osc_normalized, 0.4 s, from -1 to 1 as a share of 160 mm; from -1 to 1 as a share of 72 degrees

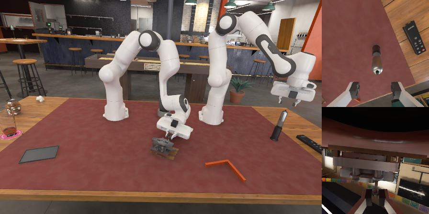R 397 8 73, 87 -43 -23, 42 90 -11, 11. L 273 708 257, -1 0 -100, 50 87 0, 55. Camera 1167 -93 597, -91 5 -41, 3 100 6

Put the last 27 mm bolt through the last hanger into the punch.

[0.006, 0.001, -0.002, 0.000, 0.000, 0.000, 0.83, 0.000, 0.000, 0.000, 0.000, 0.000, 0.000, -0.37]
